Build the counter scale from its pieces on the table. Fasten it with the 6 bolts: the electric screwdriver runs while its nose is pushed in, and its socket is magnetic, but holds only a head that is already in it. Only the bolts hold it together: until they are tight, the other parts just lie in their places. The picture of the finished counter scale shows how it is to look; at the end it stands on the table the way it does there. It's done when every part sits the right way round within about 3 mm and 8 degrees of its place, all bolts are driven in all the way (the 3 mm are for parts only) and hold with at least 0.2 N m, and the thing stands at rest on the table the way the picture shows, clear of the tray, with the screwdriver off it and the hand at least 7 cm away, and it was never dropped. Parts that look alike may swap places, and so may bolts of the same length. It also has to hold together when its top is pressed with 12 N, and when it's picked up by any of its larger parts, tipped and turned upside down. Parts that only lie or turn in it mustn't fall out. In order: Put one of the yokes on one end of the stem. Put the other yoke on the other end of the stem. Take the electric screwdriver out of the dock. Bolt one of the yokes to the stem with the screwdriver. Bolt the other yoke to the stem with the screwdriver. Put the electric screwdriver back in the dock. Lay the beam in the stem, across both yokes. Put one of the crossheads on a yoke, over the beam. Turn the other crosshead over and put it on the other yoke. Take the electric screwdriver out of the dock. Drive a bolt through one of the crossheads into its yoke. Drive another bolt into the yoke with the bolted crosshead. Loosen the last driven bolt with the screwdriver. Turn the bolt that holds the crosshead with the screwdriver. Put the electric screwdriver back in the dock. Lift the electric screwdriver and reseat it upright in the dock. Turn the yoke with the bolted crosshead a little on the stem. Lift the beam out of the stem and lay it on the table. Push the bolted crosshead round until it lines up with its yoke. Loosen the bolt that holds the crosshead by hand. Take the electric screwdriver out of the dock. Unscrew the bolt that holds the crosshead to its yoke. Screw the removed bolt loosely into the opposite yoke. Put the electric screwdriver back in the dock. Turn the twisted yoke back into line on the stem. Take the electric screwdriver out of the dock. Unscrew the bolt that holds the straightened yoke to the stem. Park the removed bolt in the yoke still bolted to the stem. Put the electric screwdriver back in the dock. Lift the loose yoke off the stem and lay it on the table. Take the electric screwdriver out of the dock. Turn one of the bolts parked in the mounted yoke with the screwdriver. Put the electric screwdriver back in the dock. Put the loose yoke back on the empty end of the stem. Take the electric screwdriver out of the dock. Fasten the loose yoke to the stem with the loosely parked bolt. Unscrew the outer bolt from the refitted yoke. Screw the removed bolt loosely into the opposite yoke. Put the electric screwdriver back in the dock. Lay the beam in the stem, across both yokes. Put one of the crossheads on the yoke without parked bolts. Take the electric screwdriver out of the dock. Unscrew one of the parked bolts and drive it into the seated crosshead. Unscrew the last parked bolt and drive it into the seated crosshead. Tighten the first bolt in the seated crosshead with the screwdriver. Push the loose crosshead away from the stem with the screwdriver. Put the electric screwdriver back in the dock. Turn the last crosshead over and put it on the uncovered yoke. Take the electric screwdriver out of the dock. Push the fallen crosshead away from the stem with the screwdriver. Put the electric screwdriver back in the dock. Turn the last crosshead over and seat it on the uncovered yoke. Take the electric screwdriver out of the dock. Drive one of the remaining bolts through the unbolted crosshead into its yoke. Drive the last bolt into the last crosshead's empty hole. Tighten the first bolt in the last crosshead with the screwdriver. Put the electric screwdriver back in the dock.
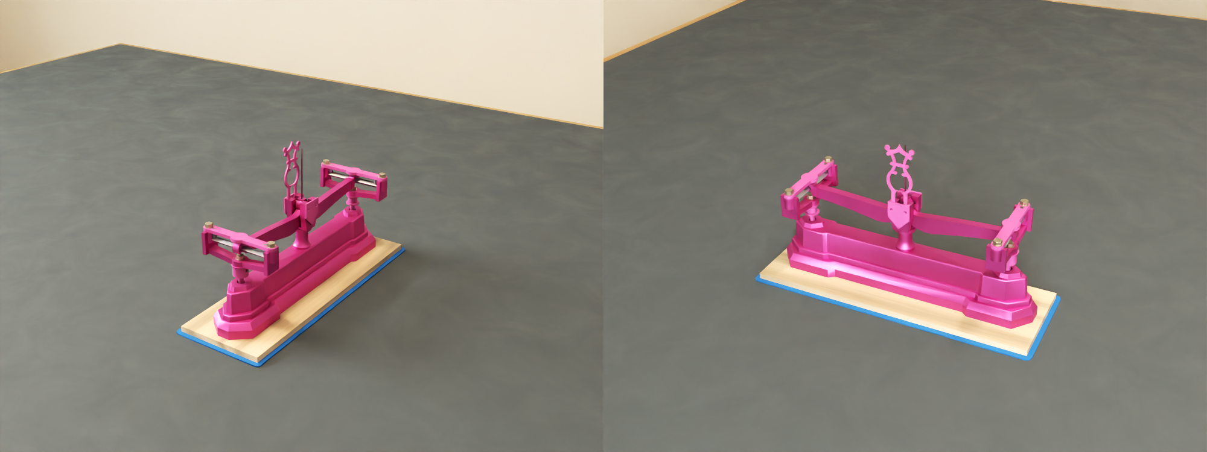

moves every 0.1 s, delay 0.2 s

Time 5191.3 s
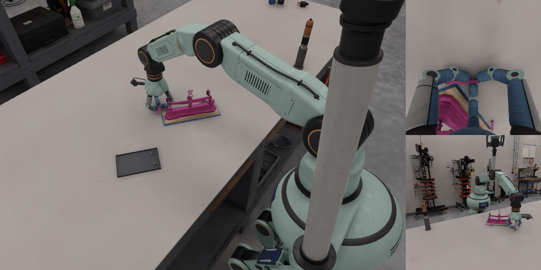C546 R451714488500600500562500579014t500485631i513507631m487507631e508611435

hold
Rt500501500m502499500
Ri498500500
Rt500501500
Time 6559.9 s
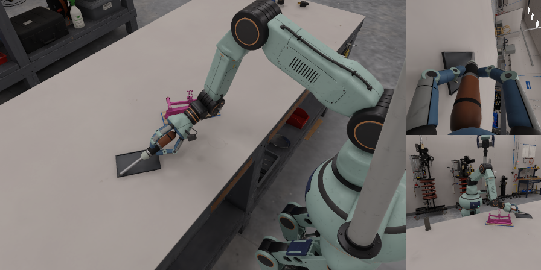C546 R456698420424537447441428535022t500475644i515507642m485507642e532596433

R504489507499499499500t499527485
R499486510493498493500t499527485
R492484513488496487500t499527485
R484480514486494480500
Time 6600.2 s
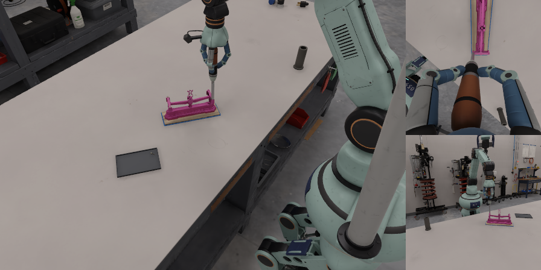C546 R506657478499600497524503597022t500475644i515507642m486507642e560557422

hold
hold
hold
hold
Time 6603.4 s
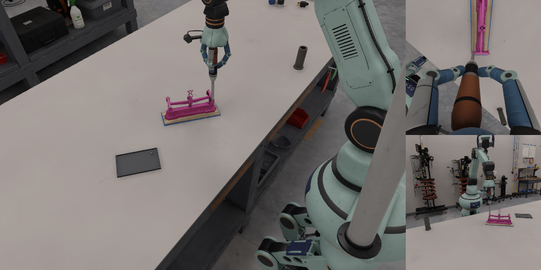C546 R506657478499600497524503597022t500475644i515507642m486507642e560557422

hold
hold
hold
hold
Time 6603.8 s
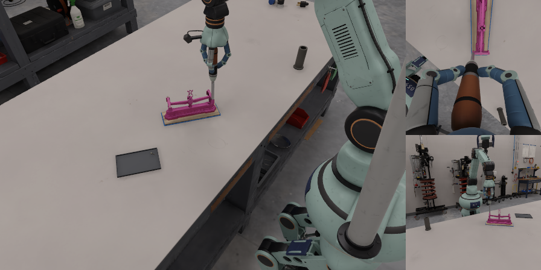C546 R506657478499600497524503597022t500475644i515507642m486507642e560557422

Rm521483483
hold
hold
hold
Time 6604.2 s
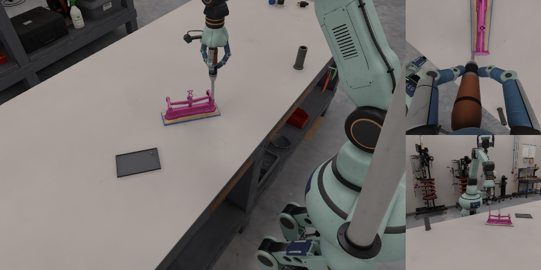C546 R506657478499600497524503597022t500475644i515507642m486507642e560557422

hold
hold
hold
hold
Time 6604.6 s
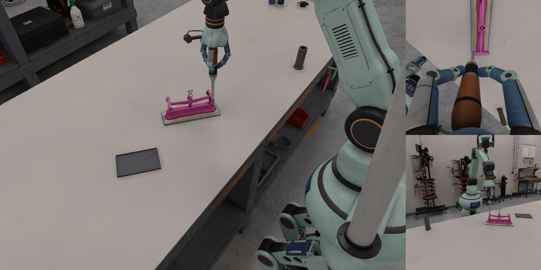C546 R506657478499600497524503597022t500475644i515507642m486507642e560557422

hold
hold
hold
hold
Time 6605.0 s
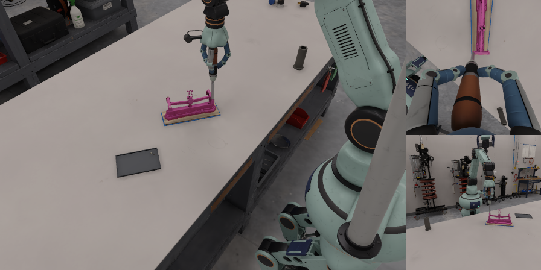C546 R506657478499600497524503597022t500475644i515507642m486507642e560557422

hold
hold
hold
hold
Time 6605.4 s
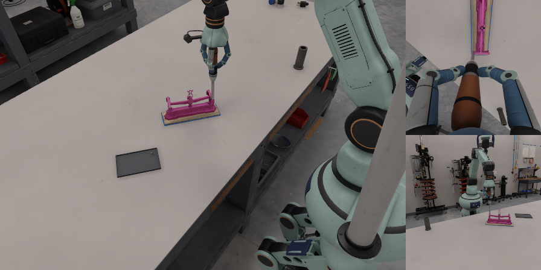C546 R506657478499600497524503597022t500475644i515507642m486507642e560557422

hold
hold
hold
hold
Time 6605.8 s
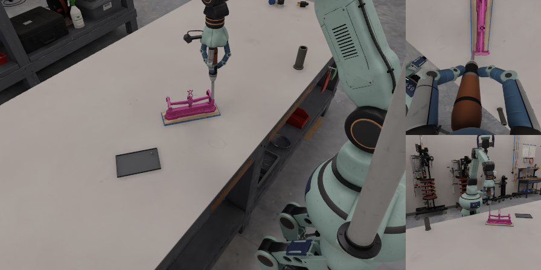C546 R506657478499600497524503597022t500475644i515507642m486507642e560557422

hold
hold
hold
hold
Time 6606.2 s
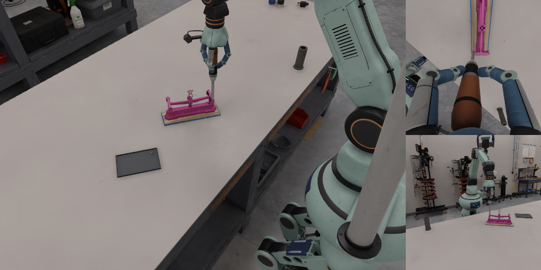C546 R506657478499600497524503597022t500475644i515507642m486507642e560557422

hold
hold
hold
hold
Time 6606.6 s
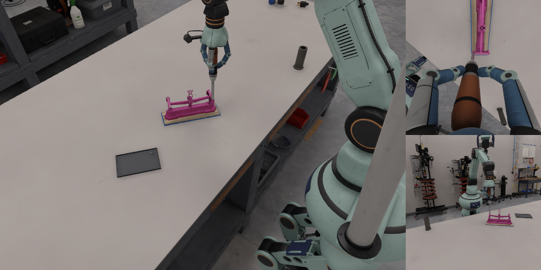C546 R506657478499600497524503597022t500475644i515507642m486507642e560557422

hold
hold
hold
hold
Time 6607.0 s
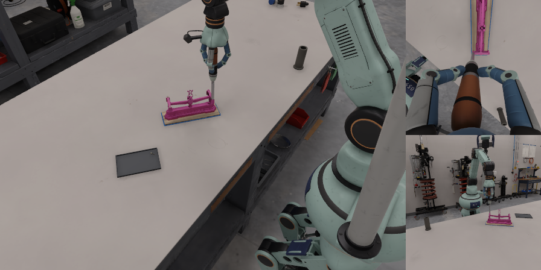C546 R506657478499600497524503597022t500475644i515507642m486507642e560557422

hold
hold
hold
hold
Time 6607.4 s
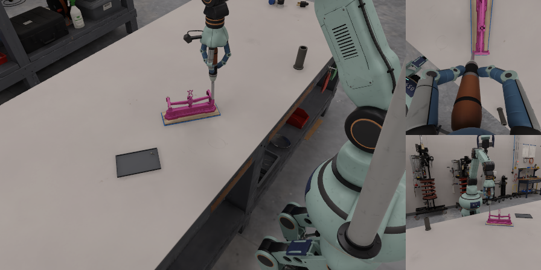C546 R506657478499600497524503597022t500475644i515507642m486507642e560557422

hold
hold
hold
hold
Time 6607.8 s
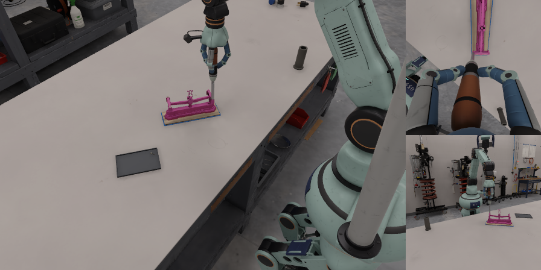C546 R506657478499600497524503597022t500475644i515507642m486507642e560557422

hold
hold
hold
hold
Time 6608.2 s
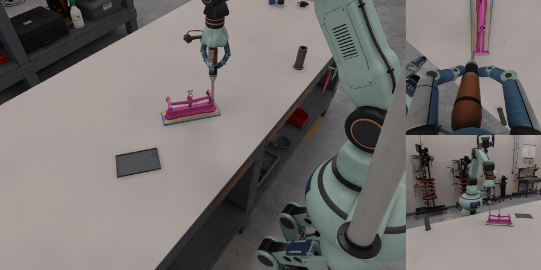C546 R506657478499600497524503597022t500475644i515507642m486507642e560557422

hold
hold
hold
hold
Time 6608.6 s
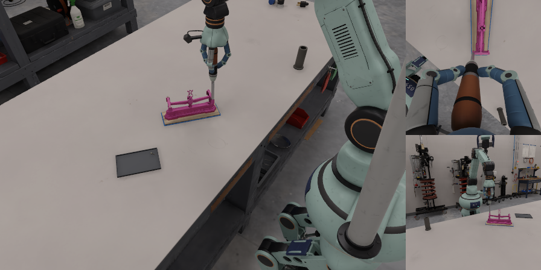C546 R506657478499600497524503597022t500475644i515507642m486507642e560557422

hold
hold
hold
hold
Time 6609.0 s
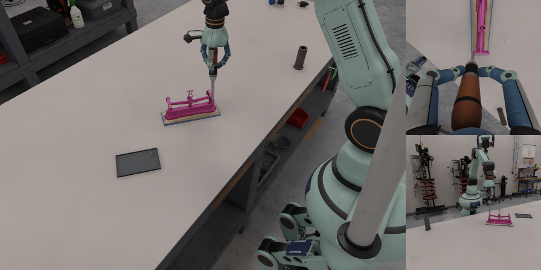C546 R506657478499600497524503597022t500475644i515507642m486507642e560557422

hold
hold
hold
hold
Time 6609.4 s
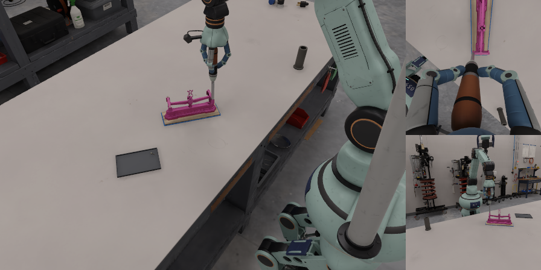C546 R506657478499600497524503597022t500475644i515507642m486507642e560557422

hold
hold
hold
hold
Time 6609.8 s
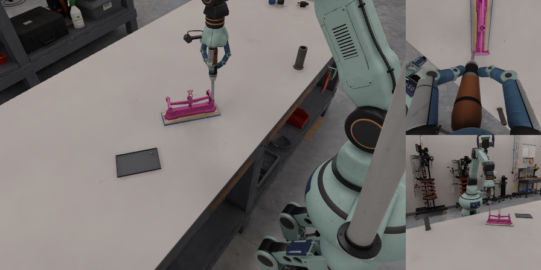C546 R506657478499600497524503597022t500475644i515507642m486507642e560557422

hold
hold
hold
hold
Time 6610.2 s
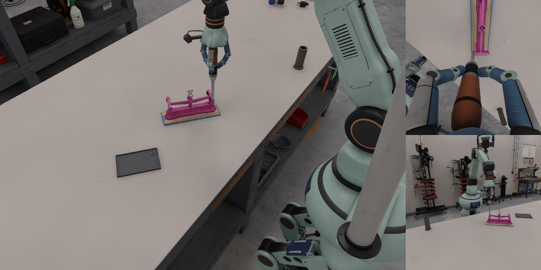C546 R506657478499600497524503597022t500475644i515507642m486507642e560557422

hold
hold
hold
Rt500528485
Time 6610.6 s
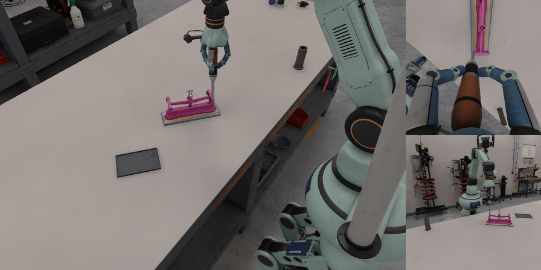C546 R506657478499600497524503597022t500475644i515507642m486507642e560557422

hold
hold
R500498499
R500497499
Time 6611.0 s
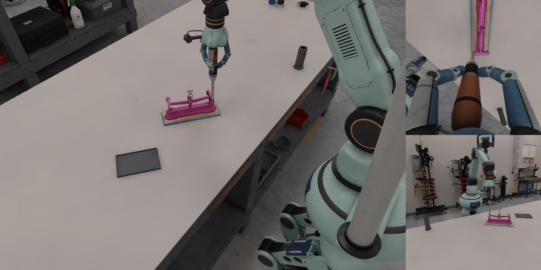C546 R506657478499600497524503597022t500475644i515507642m486507642e560557422

R501494500
R501490500
R499488498500496500500
R495488496501490500500
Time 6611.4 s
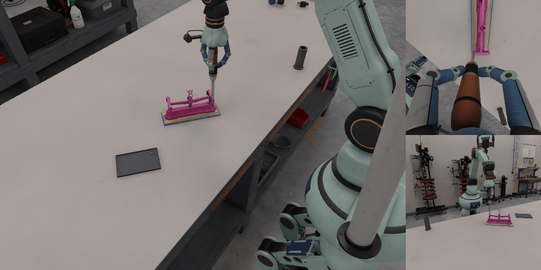C546 R506656478499600497524503597022t500475644i515507642m486507642e561556422

R490488491501483500500
R485489486500477500500
R478493479500471500500
R471498472500468500500
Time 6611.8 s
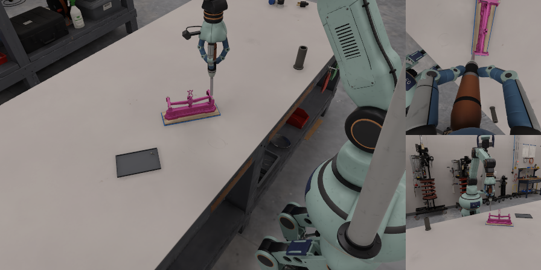C546 R504651475500600498510502599022t500475644i515507642m486507642e561555419

R466502469500468500500
R464504467499468500500
R463507467499469500500
R462509467499470501500
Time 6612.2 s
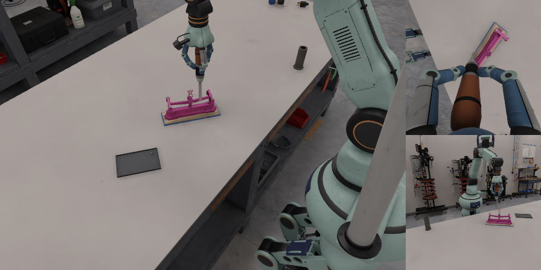C546 R490650462501600498458502591022t500475644i515507642m486507642e554557415

R461511465499470501500
R461512463499470501500
R462514465500471501500
R462515466500470501500
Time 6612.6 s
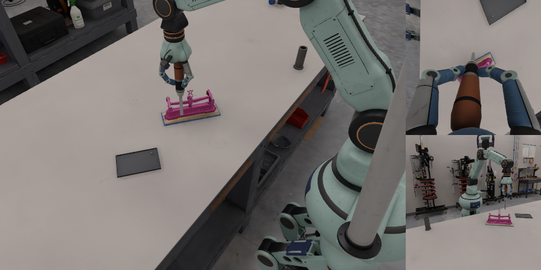C546 R473655447502600498421503562022t500475644i515507642m486507642e544563411

R464516467500468501500
R469517469500468500500
R475515475500471500500
R482512482500475500500
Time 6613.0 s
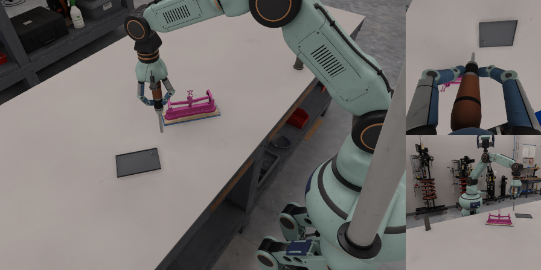C546 R457662432502600499402503518022t500475644i515507642m486507642e533572406

R489508488500481500500
R494505493500488500500
R498501497500494501500
R499500499
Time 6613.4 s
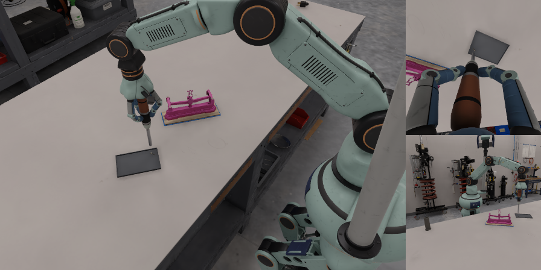C546 R450667424504600500401504484022t500475644i515507642m486507642e528577404

R500499500
hold
hold
hold
hold
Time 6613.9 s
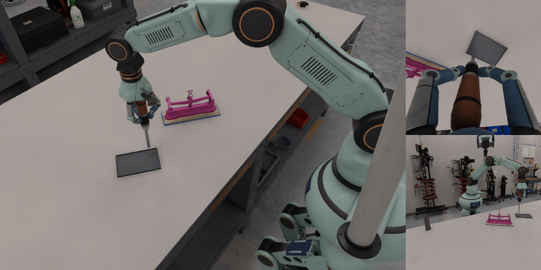C546 R450667424503600500402503481022t500475644i515507642m486507642e528577404

hold
R500499500500500499500
hold
hold
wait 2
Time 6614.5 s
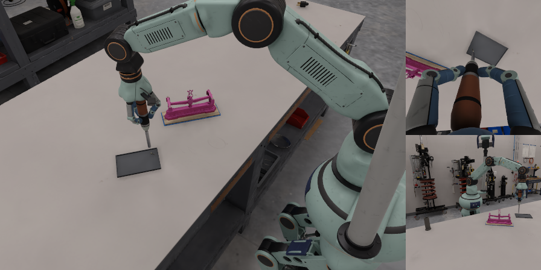C546 R450667424504600500402504481022t500475644i515507642m486507642e528577404

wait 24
R501501499
R501505499
R502510499
R502514500
R501514501
R500510501
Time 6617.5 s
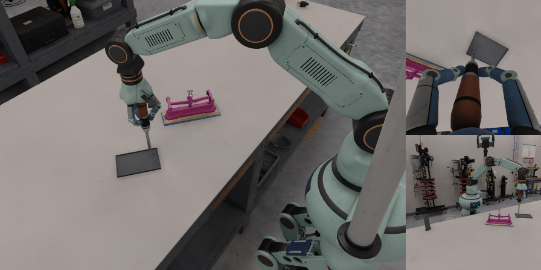C546 R450670424504600500402503481022t500475644i515507642m486507642e528578404

R501505500
R501503500
R500502500
Ri480484485
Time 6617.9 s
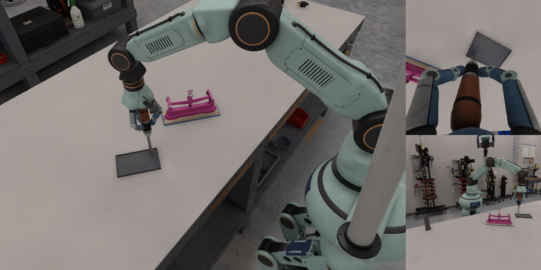C546 R451675424504600500402504481022t500475644i515507642m486507642e527580404

R500500500
hold
hold
hold
hold
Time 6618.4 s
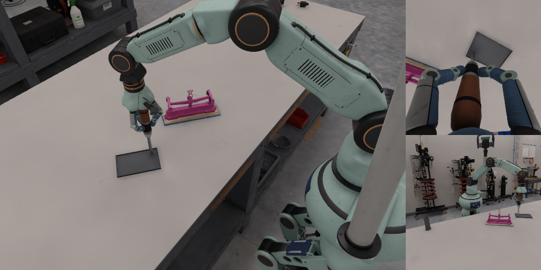C546 R451676424504600500402504481022t500475644i515507642m486507642e527580404

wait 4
R500500500500502500500
R499500499500505500500
R496500497500511500500
R493500493500521500500
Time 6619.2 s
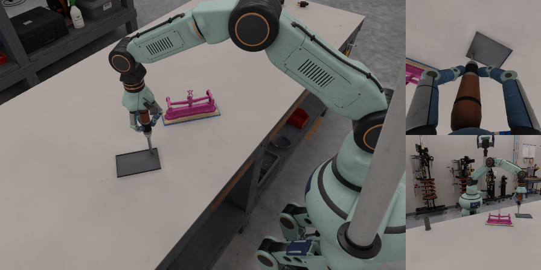C546 R451676424504600500401504485022t500475644i515507642m486507642e527580404

R491500491500529500500
R490499491500533500500
R490500492500534501500i480484484
R490500492500533501500
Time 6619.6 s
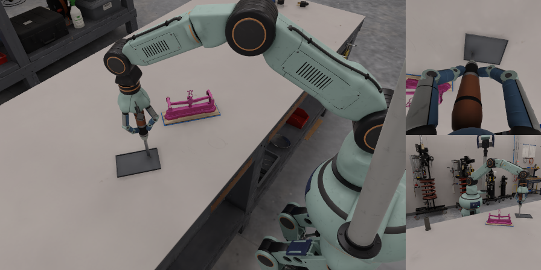C546 R448676421504600499402504519022t500475644i515507642m486507642e525582403

R489500490500533500500
R489500490500534500500
R490500490500534501500
R491500491500533501500
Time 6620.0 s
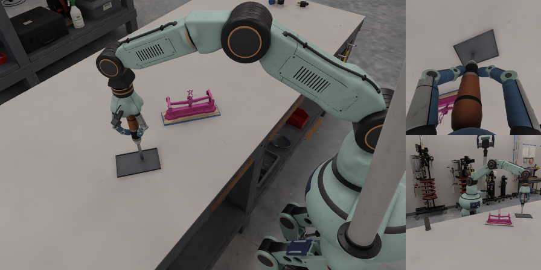C546 R443676417503600498424504565022t500475644i515507642m486507642e523585402

R491500491499534501500
R490500491499534500500
R490500490500534500500
R490500490500533500500
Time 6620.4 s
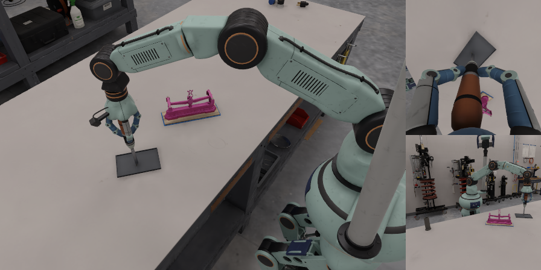C546 R438676412501600497472503596022t500475644i515507642m486507642e520589400

R490499489500534501500m521484483
R490499489500534501500
R490499489500531500500
R492500490500525500500
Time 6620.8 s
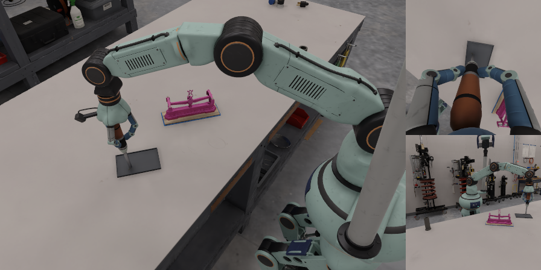C546 R434676407499600497524503597022t500475644i515507642m486507641e518592397

R495500490500517501500
R497500490500508501500m520483484
R498500492
R498499494
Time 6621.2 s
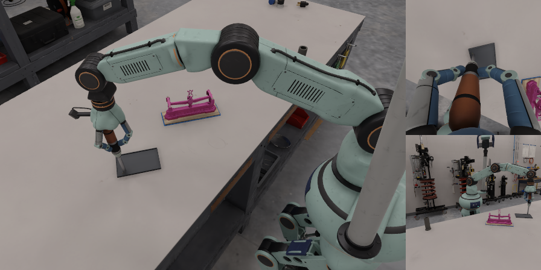C546 R431676403498600498549503587022t500475644i515507642m486507641e517594394

R499499496
R499498497
R500497499
R501495501
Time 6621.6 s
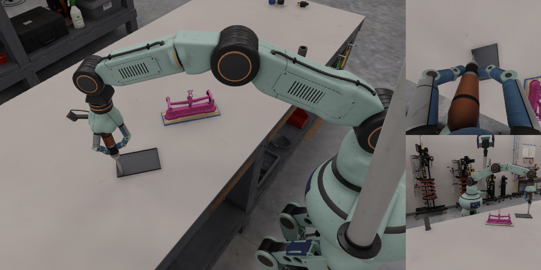C546 R431676401498600498549503587022t500475644i515507642m486507641e517594394

R502490503
R503484504
R503482504
R503484503
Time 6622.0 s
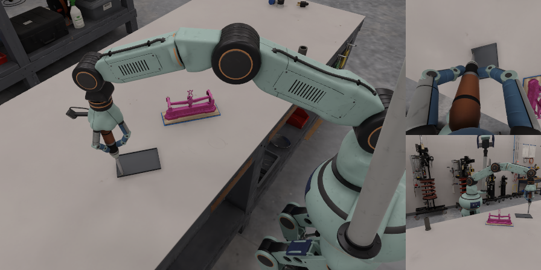C546 R431672402498600498549503587022t500475644i515507642m486507641e518592394

R503488501
hold
R500498500
hold
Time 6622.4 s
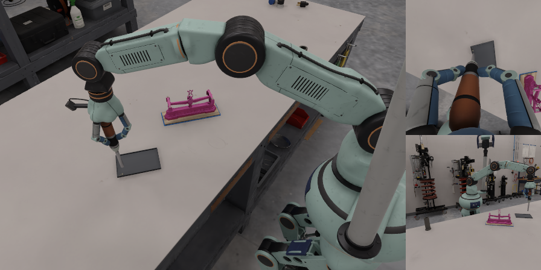C546 R432667403498600498549503587022t500475644i515507642m486507641e519589394

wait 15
Rt500528484
Ri479485484
hold
hold
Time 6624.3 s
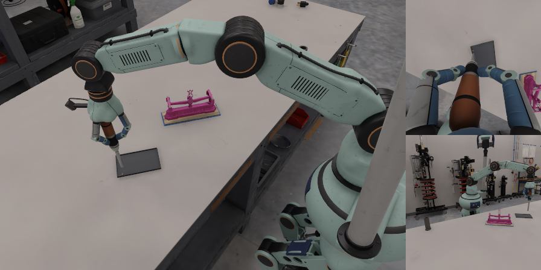C546 R432667403498600498549503587022t500475644i515507642m486507641e519589394

Rm520483484
hold
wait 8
R501498502498500500500
R502495507495500501500
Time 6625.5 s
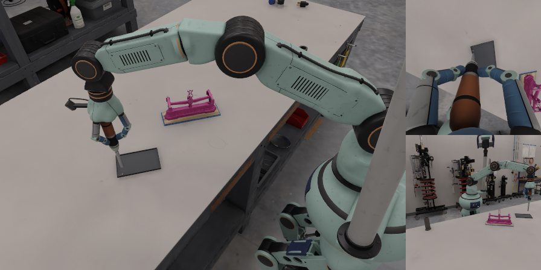C546 R432667403498600498549503587022t500475644i515507642m486507642e519589394

R505491514491499503500
R509487522484499506500
R513485529478499509500
R517488535474500511500
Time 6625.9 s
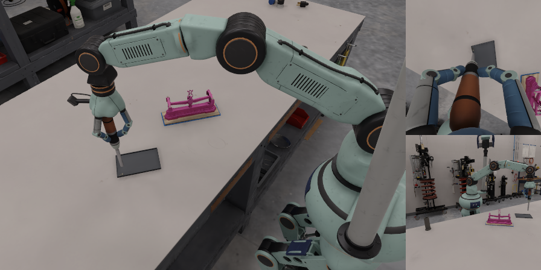C546 R433665406495599487548514587022t500475644i515507642m486507642e522586401

R520495537472502513500
R522506533472504515500
R524517528472507515500i480484484
R526527522473510514500
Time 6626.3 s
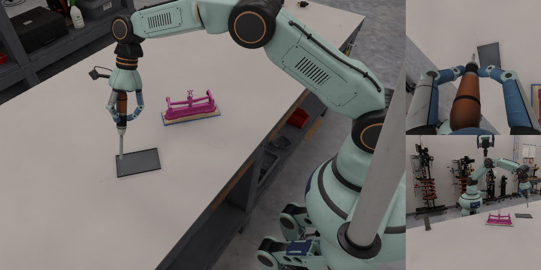C546 R440661420478584451543553573022t500475644i515508642m486507642e531582418

R526535516475514514500
R526541509478517512500
R526544502481518510500
R525545495485519508500
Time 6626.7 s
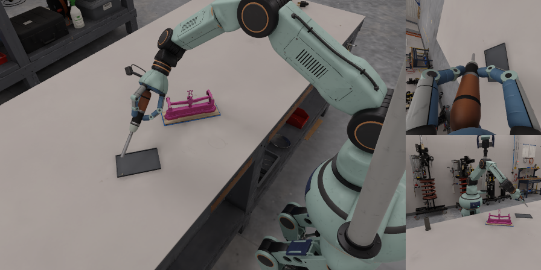C546 R450673428452553430538584538022t500475644i515508642m486507642e536587432

R523541490489520507500m520484484
R520536487492519505500
R516529487495516503500
R510520490498511501500
